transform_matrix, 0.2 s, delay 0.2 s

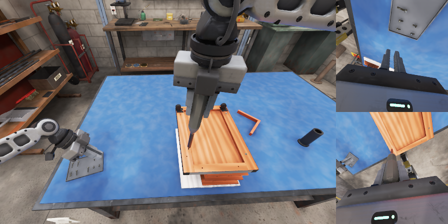R 340 -68 1153, 1 1 -100, -21 -98 -1, 29. L 391 293 841, 0 -53 -85, 95 26 -16, 12. Base. Head 0 45. Camera 122 0 1365, 71 0 -71, 0 -100 0
right matrix: 0.977 -0.213 0.009 0.340 -0.213 -0.977 0.006 -0.068 0.008 -0.008 -1.000 1.153; gripper: 0.029
left matrix: -0.308 0.951 -0.002 0.391 0.807 0.261 -0.530 0.293 -0.503 -0.165 -0.848 0.841; gripper: 0.012
base: 0.000 0.000 0.000
head: -0.001 0.785

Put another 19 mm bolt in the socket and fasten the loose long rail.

right matrix: 0.977 -0.213 0.011 0.339 -0.213 -0.977 0.005 -0.068 0.009 -0.008 -1.000 1.154; gripper: 0.000
left matrix: 0.274 0.962 -0.002 0.387 0.899 -0.257 -0.354 0.335 -0.341 0.095 -0.935 0.841
head: -0.003 0.785
